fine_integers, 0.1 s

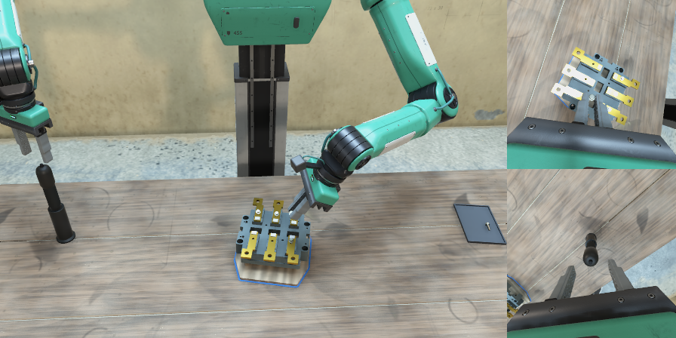R 407 -547 269, 0 0 -100, -50 -86 0, 58. L 515 38 161, -9 -48 -87, -99 -8 14, 11. Camera 1298 -93 864, -80 4 -60, 5 100 0
40742,-54724,26868,30319,-8208,38,5791,51546,3791,16084,20040,-17826,3668,1073

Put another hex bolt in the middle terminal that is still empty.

40751,-54695,26861,30322,-8208,33,5791,52301,1000,14255,17252,-20261,4358,0
